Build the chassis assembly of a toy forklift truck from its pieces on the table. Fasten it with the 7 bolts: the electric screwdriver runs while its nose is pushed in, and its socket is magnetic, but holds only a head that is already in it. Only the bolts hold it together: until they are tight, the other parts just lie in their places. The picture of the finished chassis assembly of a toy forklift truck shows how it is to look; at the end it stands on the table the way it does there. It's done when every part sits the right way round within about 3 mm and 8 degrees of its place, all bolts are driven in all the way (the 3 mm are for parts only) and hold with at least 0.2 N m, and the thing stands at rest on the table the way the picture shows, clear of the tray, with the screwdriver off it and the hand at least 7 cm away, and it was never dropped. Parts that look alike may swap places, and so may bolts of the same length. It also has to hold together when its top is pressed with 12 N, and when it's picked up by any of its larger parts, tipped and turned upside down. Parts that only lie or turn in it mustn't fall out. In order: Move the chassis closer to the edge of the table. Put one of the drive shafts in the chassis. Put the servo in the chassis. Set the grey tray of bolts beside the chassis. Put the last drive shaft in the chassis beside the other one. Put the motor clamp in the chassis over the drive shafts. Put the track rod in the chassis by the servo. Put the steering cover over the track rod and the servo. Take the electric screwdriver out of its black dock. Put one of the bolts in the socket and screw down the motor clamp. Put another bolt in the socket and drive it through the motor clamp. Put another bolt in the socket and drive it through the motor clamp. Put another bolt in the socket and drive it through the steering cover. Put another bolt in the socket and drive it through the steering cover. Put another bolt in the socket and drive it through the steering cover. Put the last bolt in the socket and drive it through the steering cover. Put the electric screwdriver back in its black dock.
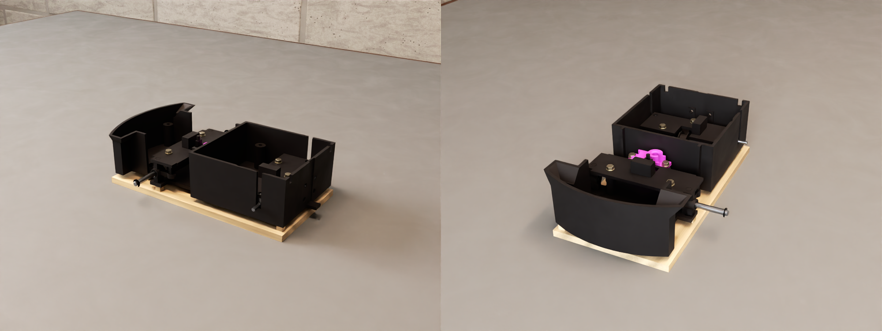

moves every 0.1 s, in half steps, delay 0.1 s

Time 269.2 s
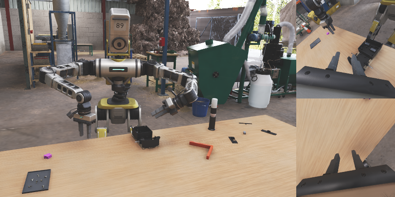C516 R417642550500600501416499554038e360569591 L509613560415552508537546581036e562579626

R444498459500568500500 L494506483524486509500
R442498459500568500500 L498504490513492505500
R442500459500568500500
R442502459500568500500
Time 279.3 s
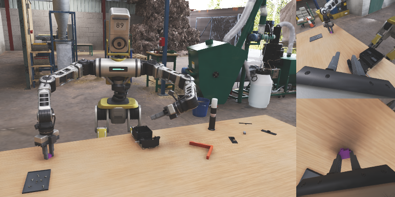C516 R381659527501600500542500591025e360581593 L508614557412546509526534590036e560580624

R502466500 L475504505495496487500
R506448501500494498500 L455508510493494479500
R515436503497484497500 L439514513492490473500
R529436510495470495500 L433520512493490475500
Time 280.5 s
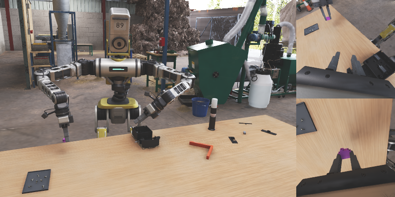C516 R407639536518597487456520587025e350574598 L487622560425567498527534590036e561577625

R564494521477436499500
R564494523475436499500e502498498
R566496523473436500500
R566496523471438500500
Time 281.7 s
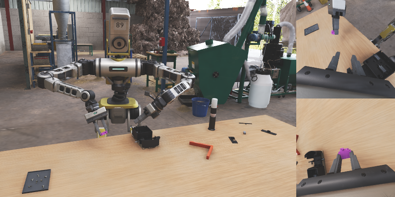C516 R452635551547582466419524447025e359576592 L487622560425567498527534590036e561577625

R564492521457448509500
R561492520455448512500e533494483
R561492520455450512500
R559492520458454513500
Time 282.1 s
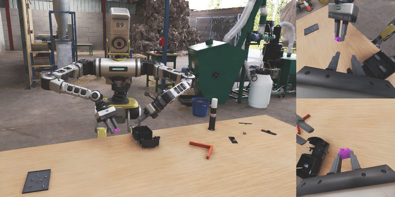C516 R466633555555573460446495416025e366576589 L487622560425567498527534590036e561577625

R556492521460458513500
R547492517465466509500
R533496511475476507500
R518498508484488503500
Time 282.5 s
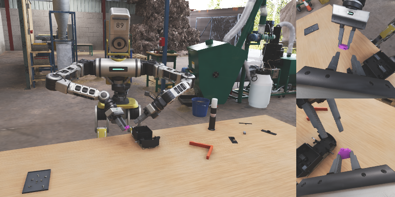C516 R475632559560568457469470410025e373576586 L487622560425567498527534590036e561577625

R507498503494496501500
hold
hold
hold
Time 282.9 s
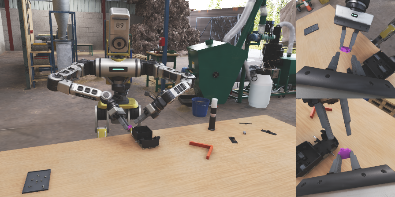C516 R477631559560567456473466410025e374576586 L487622560425567498527534590036e561577625

hold
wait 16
L496504499
L483512497
L473520498
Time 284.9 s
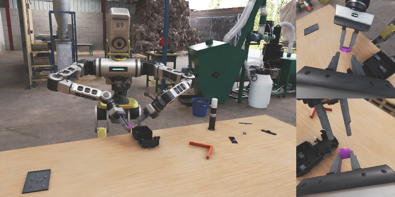C516 R477631559560567456473466410025e374576586 L485623560425567498527534590036e561578624

L471522498498498500500
L475520499
L480516500
L485512499
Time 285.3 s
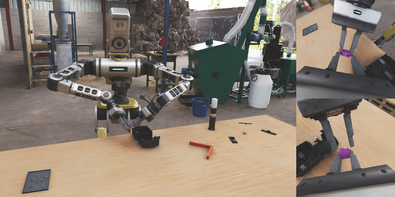C516 R477631559560567456473466410025e374576586 L480627560425566496526534590036e558580622

L492508500
L498504500500500500464
hold
hold
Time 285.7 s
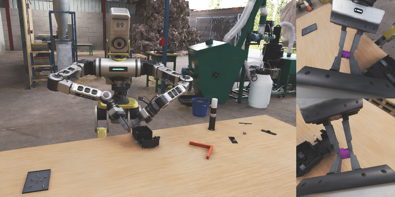C516 R477632559560567456473466410025e374576586 L479628560425566496526534590025e558581622

hold
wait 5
R500500500500500500525
hold
R500500500
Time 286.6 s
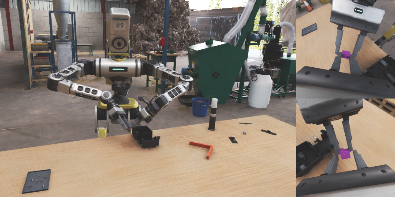C516 R477631559560567456473466410050e374576586 L479629560425566496526534590025e558580622

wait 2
R495494503
R488486509
R484482512
R486486509
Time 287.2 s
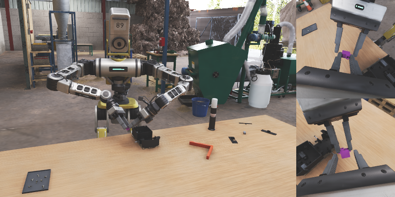C516 R475629561560567456473466410050e372575587 L479628560425566496526534590025e558581622

R491492506
R497496503
hold
hold
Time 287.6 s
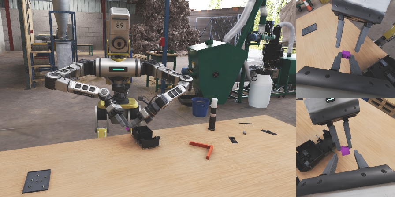C516 R474628562560567456473466410050e370574587 L479629560425566496526534590025e558581622

Re489564515 Le498514502
hold
R498504498500500500500
R502498500 L500498500
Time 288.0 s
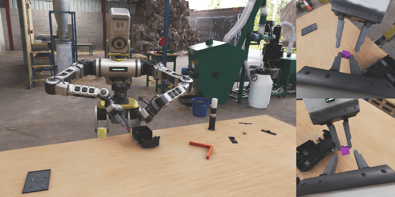C516 R473628562560567456473466410050e369582589 L479629560425566497526534590025e558582622

hold
hold
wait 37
R497496503 L502500502499502496500
R486484511 L510504508493508487500
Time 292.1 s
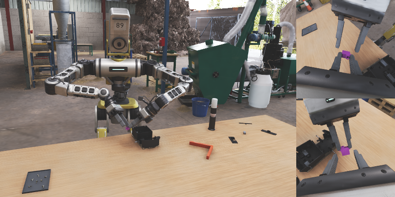C516 R473628562560567456473466410050e369582589 L479628560426567497527534590025e558582622

R471472518500498502500 L518508517487514476500
R448462525502496508500 L528512527482524463500
R428458528501492516500 L536514535480532453500
R413462525503486526500 L540516536479536449500
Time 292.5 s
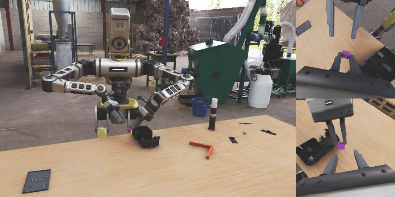C516 R465621566559569458476465409050e359575592 L484631564441581498547536581025e559575622

R404468520505484534500e443428531 L545514537482540446500
R400470519508482537500 L545514537487542448500
R398470520510478537500 L542516536491542451500
R396470522510476537500 L540520534496538454500
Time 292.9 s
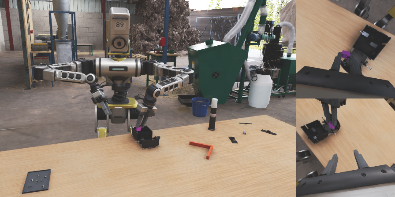C516 R441613572543585470500466406050e347562600 L494634574481598500583516554025e558568621

R396468522511476534500 L533520528498532462500
R398468522513476534500 L520526518499520478500
R398466522513476534500 L510530508500508490500
R398464520513476532500 L502520502
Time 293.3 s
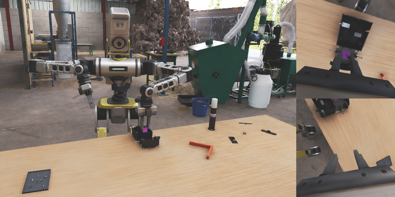C516 R419606576524596483524477406050e338557610 L499640578500600501592500540025e556567618

R398464520515476532500 L500506500
R402468521516478529500
R414472518516480525500
R435480512512484518500
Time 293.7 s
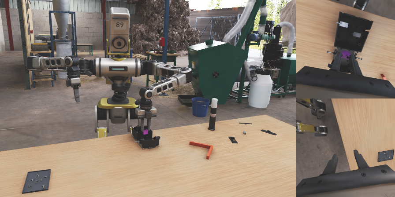C516 R400599580508600495541492409050e333556617 L500641578500600500592500540025e556568618

R457488507509488512500
R478494503
hold
R500500500
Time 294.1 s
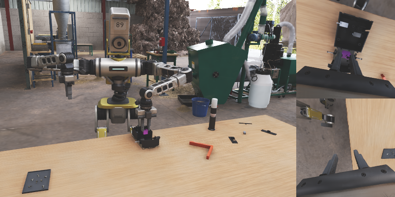C516 R392597582501600500548500412050e332556619 L499641578500600500592500540025e556568618

hold
hold
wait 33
L498502500502502498500
L498506500505502493500
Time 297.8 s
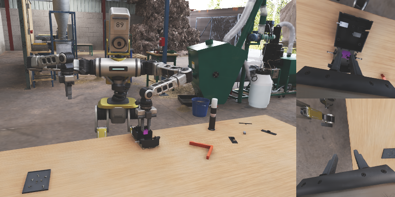C516 R392597582500600500548500412050e332556619 L499641578501600501592499539025e556568618

L496510501506500489500
L496512499506500489500
L496512499504500489500
L496512501505500487500
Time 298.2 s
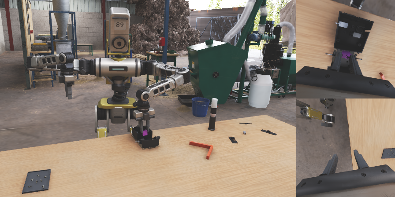C516 R392597582500600500548500412050e332556619 L499643578509599505592490539025e551568614

L496512501504500489500
L498514500503500493500
L498512500
L496504499
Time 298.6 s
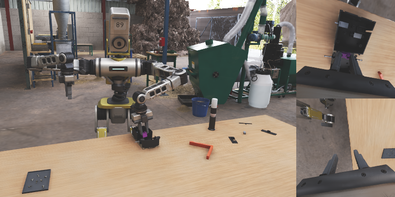C516 R392597582500600500548500412050e332556619 L498646578515599507591483538025e547569611

hold
L498500498
L498502498497500507500
L500504500495500513500
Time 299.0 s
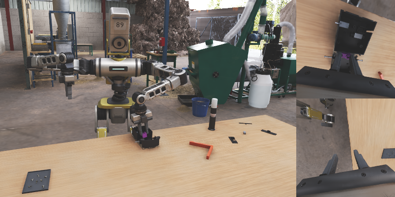C516 R392597582500600500548500412050e332556619 L498646578514599507591485539025e548570612

L502504502492500520500
L504504501490502522500
L504504501493502516500
L502502502497500507500
